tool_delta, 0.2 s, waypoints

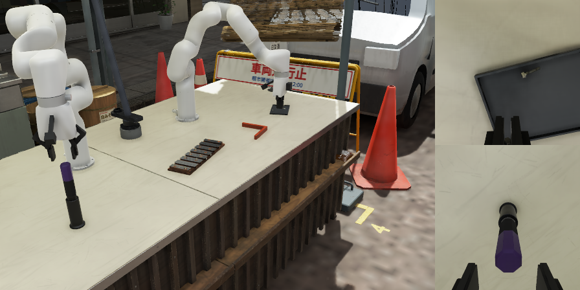R -471 500 1097, 0 100 0, -99 0 -14, 54. L 309 702 2076, -2 100 0, 48 1 88, 6. Camera 757, -1 41 91, 100 3 0

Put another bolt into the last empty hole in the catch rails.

R500500500 L505467491504509512494
